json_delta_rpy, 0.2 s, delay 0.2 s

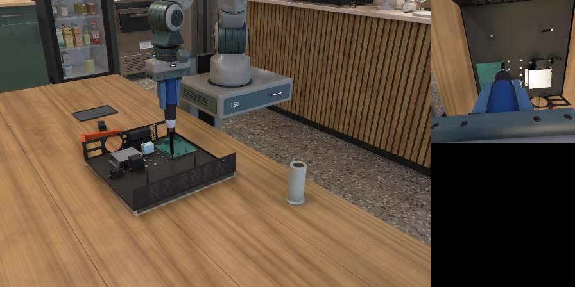R 272 -377 948, 0 -1 -100, 2 -100 1, 32. Base. Camera 1146 -868 1304, -72 54 -43, 59 81 0

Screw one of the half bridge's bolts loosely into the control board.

{"arm": {"position": {"x": 0.1, "y": 0.2, "z": -2.4}, "grip": 0.00}}
